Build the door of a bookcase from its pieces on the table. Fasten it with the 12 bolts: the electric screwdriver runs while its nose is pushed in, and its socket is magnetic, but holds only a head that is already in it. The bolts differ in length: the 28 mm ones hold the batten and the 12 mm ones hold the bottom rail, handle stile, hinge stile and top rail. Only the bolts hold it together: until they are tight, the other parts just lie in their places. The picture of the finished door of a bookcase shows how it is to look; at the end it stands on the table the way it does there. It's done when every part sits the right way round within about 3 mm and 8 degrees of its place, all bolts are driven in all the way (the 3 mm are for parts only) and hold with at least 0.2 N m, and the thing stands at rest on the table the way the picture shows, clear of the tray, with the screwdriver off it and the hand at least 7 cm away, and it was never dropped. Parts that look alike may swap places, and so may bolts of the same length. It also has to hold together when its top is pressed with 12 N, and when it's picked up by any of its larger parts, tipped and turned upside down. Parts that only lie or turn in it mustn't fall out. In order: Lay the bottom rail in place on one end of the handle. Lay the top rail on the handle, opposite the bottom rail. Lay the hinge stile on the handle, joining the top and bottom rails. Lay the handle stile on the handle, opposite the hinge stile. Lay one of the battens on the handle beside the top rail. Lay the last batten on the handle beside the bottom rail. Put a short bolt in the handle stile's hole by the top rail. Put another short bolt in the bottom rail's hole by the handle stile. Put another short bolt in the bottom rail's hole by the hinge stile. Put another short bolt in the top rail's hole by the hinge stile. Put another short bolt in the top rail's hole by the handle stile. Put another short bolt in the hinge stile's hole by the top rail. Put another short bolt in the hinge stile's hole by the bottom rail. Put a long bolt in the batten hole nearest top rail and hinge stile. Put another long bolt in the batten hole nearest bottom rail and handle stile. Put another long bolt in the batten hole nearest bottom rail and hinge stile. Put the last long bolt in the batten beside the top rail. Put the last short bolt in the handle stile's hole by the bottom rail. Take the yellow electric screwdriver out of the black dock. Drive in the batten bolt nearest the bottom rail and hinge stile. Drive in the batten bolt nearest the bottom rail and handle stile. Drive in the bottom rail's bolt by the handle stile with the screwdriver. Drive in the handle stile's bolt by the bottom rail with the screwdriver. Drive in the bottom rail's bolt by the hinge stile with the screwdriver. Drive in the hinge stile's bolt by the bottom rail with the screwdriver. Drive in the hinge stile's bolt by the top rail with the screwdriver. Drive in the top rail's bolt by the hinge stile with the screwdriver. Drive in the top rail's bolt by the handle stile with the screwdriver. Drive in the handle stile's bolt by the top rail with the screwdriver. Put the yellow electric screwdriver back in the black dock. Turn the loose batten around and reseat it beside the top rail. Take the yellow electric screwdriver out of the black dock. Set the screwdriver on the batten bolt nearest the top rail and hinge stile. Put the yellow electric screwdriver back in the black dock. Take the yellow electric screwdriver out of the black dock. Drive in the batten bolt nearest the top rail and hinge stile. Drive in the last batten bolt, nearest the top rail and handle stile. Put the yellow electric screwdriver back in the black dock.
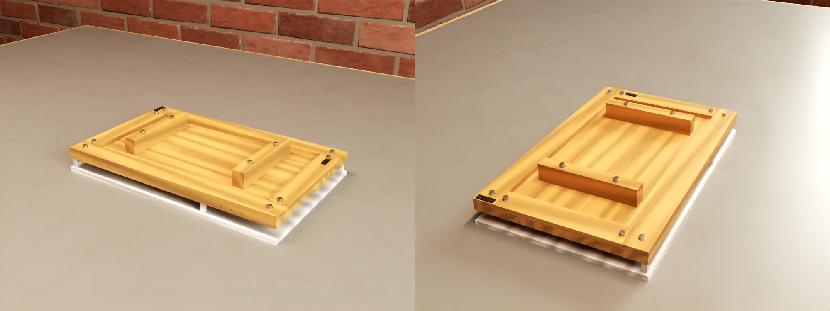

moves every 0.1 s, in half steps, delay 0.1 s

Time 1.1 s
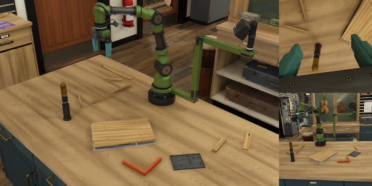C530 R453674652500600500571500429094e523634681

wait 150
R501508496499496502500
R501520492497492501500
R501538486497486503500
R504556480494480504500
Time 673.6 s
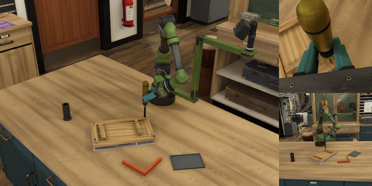C530 R509723622419556519522499598031e537636664

hold
hold
hold
hold
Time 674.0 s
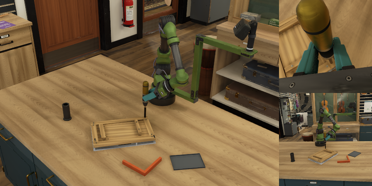C530 R509724622420557519522499598031e537636664

hold
hold
hold
hold
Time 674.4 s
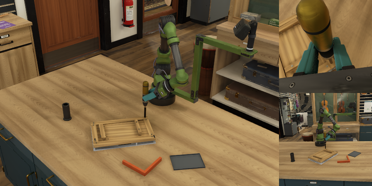C530 R509724622420557519522499598031e537636664

hold
hold
hold
R498504499
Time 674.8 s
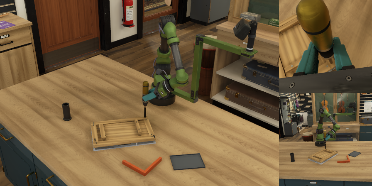C530 R509724622420557519522499598031e537636664

R497506501
hold
R499506502
hold
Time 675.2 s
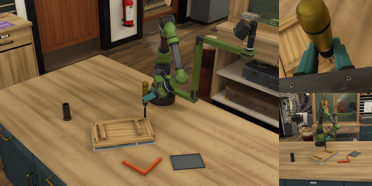C530 R508724622420557518522499598031e537636664

hold
R498506499
hold
hold
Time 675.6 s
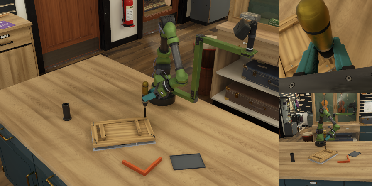C530 R509724622420557518522500598031e537636664

hold
hold
hold
R499506502
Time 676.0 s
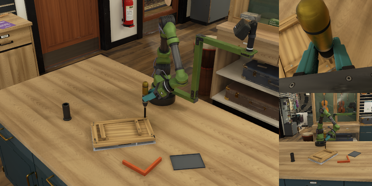C530 R508724622420557518522499598031e537636664

hold
hold
hold
hold
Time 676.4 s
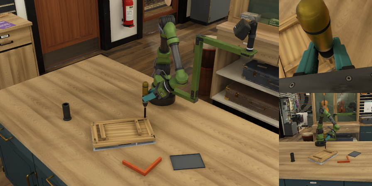C530 R509724622420557518522500598031e537636664

R498506499
hold
hold
hold
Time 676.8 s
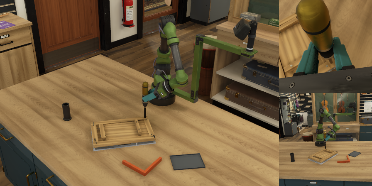C530 R509725622420557518522500598031e537636663

hold
hold
hold
R497506501
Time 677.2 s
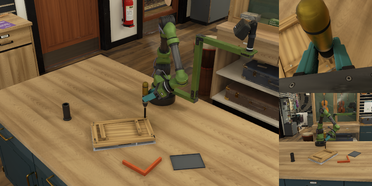C530 R508725622420557518522500598031e537636663

hold
hold
R500504500
hold
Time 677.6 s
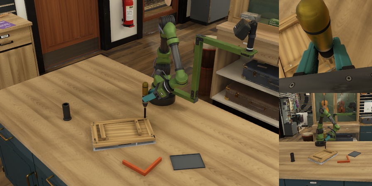C530 R508725622420557518522500598031e537636663

hold
hold
R500506500
hold
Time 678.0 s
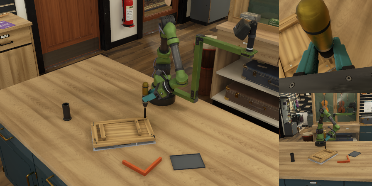C530 R509725622420557518522500598031e537637663

hold
hold
R497506501
hold
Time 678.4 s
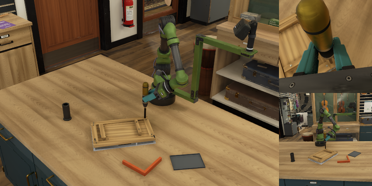C530 R509725622420557518522500598031e537637663

R499506502500502500500
hold
hold
hold
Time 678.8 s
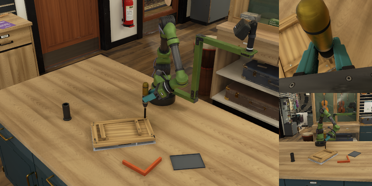C530 R509725622420557518521500598031e537637663

hold
hold
hold
hold
hold
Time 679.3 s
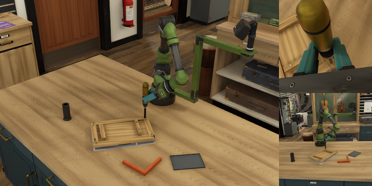C530 R509725622420557518521500598031e537637663

R497504501
R497500501500498500500
R497496501500496500500
R498496499500494500500
R498496499500494500500
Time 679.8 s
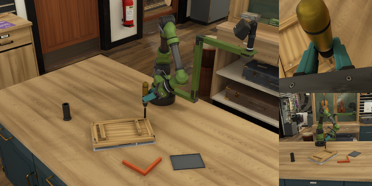C530 R509725622420557517520500598031e537636664

R499496502
R499494502499496502500
R500492500
R501492498502496501500
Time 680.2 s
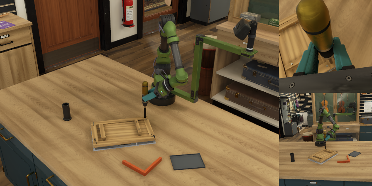C530 R508724622419557514517500599031e537636666

R500494500500500500500
R500494500500504500500
R500492500
R500490500
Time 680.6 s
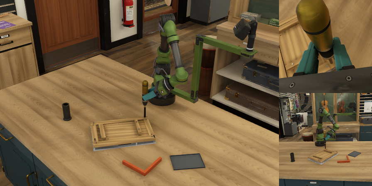C530 R508723622419557514517500599031e537635667

R500490500
R497490501
R493494506
R490498509
